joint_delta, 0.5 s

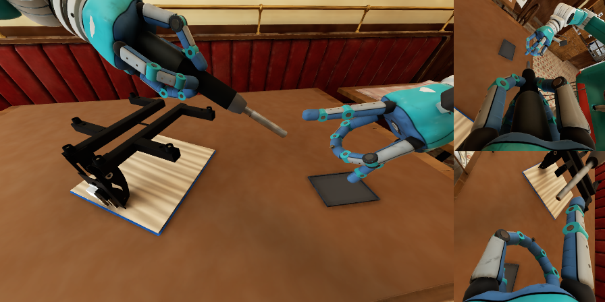R joints 51 61 -67 118 -85 41 -127, 373 -113 960, 0 71 -71, 100 0 0, 0, tips 0 -4 111, 81 0 120, 0 6 111, -81 0 120. L joints 42 65 -50 122 -63 39 -51, 366 108 1061, 0 -89 -45, 0 -45 89, 22, tips 0 17 122, 17 0 123, 0 -18 122, -17 0 123. Torso joints 523. Base. Head 12 42. Camera 158 18 1124, 73 16 -67, 21 -98 0

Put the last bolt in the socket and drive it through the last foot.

R503492497498491500511500t500508494i504500497m500487490r497500498 L500501501501501500499485t501474482i458493464m503540467r539493467 B500500500 E501500
